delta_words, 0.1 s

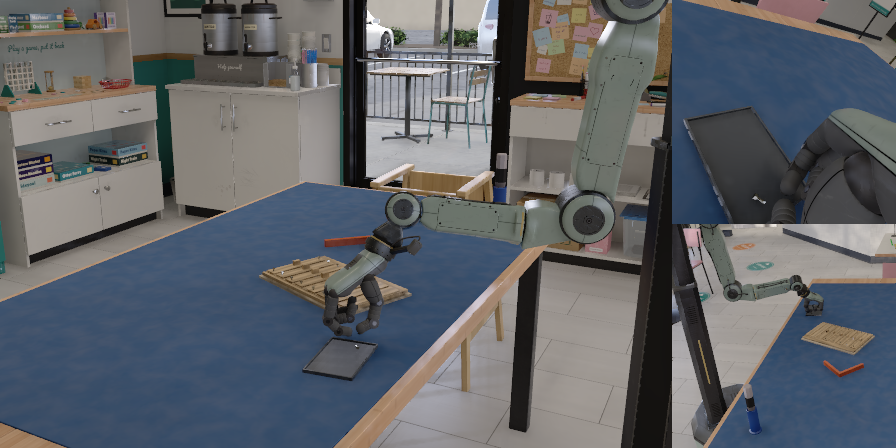R 32 617 1338, 8 99 -15, -98 5 -21, 0, tips 22 43 128, 24 69 130, 8 52 90, -13 48 80. Base. Camera 637, 0 28 96, 100 1 0

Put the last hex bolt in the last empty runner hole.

R right 1 away 2 tipnear 1 cw 3t500501500i500500500m500500499r500500499
